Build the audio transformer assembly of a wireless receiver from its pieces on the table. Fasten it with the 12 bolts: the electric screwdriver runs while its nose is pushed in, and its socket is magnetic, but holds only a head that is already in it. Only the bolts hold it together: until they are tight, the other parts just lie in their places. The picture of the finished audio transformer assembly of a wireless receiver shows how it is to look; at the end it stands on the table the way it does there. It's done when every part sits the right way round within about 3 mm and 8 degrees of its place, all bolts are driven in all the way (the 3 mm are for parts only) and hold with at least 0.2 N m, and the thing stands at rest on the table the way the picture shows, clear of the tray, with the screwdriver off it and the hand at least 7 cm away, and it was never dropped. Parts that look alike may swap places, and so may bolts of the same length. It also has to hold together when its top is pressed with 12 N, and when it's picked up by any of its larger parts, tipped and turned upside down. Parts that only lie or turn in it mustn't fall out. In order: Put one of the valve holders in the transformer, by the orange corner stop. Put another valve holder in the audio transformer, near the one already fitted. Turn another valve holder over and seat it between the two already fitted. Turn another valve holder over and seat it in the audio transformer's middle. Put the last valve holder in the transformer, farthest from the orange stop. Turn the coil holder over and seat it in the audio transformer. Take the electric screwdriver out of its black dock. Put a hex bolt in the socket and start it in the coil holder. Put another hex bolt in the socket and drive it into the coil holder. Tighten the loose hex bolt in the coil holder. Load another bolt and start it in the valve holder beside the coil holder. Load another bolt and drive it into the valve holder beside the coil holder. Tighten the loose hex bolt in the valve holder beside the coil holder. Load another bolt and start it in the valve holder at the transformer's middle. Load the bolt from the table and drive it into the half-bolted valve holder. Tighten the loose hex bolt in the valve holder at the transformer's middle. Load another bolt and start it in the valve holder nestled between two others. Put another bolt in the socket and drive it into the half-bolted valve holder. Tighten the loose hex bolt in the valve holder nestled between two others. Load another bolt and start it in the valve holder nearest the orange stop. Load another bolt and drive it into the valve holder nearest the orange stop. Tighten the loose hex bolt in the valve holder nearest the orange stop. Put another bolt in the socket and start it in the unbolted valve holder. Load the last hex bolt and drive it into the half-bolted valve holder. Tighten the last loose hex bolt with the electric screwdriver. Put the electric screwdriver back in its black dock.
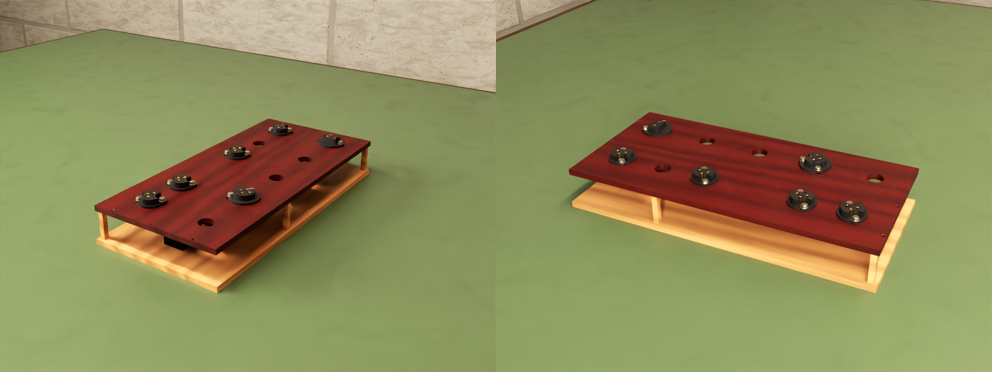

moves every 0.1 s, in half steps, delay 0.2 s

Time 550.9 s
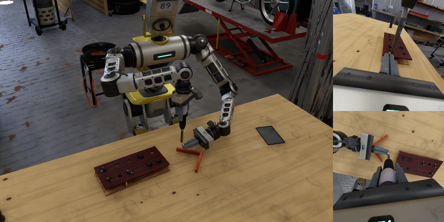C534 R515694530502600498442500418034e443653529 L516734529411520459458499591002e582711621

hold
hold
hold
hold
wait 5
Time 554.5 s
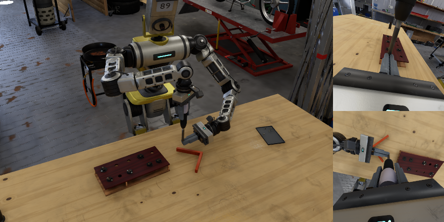C534 R516693531502600498443500418034e444653529 L515729531411520459458499591002e584710622

L501502502
L501500502
hold
hold
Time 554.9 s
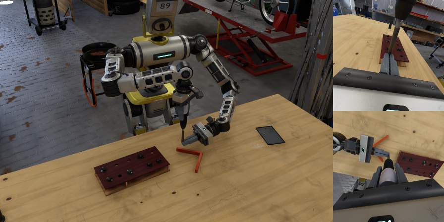C534 R516694531502600498443500418034e444653529 L515730531411520459458499591002e584710622

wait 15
L500500500500500500515
hold
hold
hold
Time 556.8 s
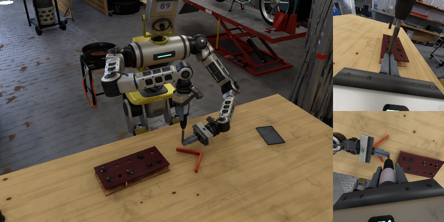C534 R516694531503600498442500418034e444653529 L515730531411520459458499591010e584710623

L501500502
L506500504
L514500506
R498498501 L526500512503500501500
R492498497 L538498517507498501500
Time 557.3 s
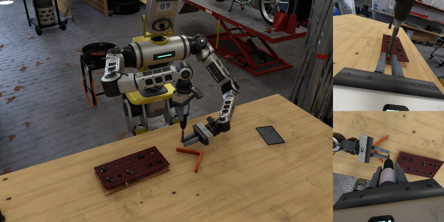C534 R516694531502600498442500418034e444653529 L516730531411520459458499591017e584710623

R479502490 L549500522516496501500
R462506483 L555502524526494503492
R444512477 L556506526538492504500
R429518471 L552508528546490506500
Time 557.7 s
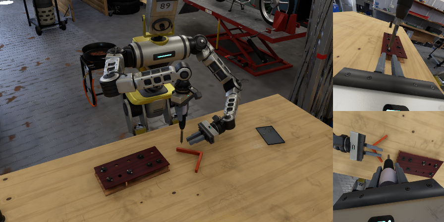C534 R514694530503600498442500418034e441653529 L524730535412522459457493590017e589708627

R416524466 L549508527550486506500
R410526464 L548508525554482504500
R413530465 L548508525554482504500
R427532470 L550508524552480505500
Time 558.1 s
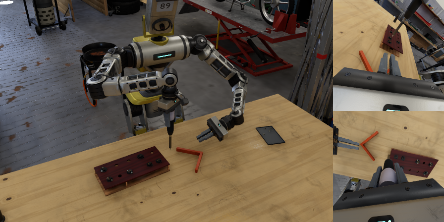C534 R499699524503600498442500418034e427656529 L535731541414532460450464579008e596701632

R445532476 L552508523551478503500
R464530482 L551510521553476503500
R484528490e485504505 L549508522551474503500
R496522496 L548506525549474504500e520462512
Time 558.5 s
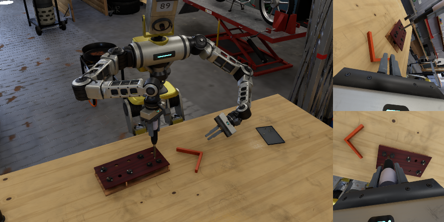C534 R483706517503600498442500418034e412660533 L546733546419544462442436550008e602693636

R501514497 L551508526548472503500
R500508500 L551508526547470501500
R498502501 L549508527547468501500
R498500501 L549506527547466501500
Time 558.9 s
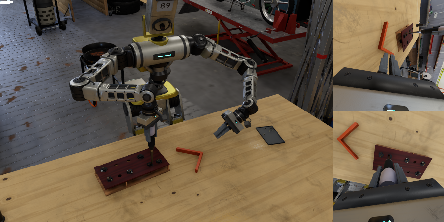C534 R481711515502600498442500418034e410661534 L557735551425556465438423510008e607685639

R500500500 L548506525546466502500
L550506524543464501500
L553508525542462499500
L551510526542462499500
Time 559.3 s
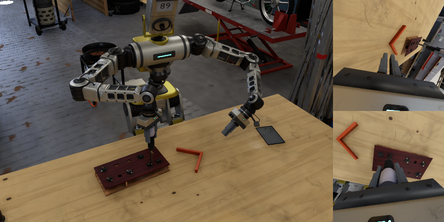C534 R481712515503600498442500418034e410661534 L568737557432567469441426468008e609679643

L550510524541460497500
L550508524538458496500
L549510527537458497500
L548510525537456497500
